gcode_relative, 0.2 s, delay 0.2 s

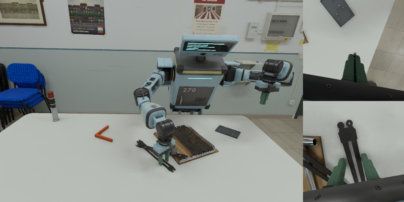R 628 -281 13, -5 2 -100, 62 -78 -4, 36. L 438 299 276, 0 0 -100, 0 100 0, 2. Base. Camera 1355 -376 654, -92 3 -38, 2 100 2

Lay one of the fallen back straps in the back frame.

T1 G91 G1 X0.0 Y0.0 Z0.0 A0.0 B0.0 C0.0 S31.9
T2 G91 G1 X0.0 Y0.0 Z0.0 A0.0 B0.0 C0.0 S0.0
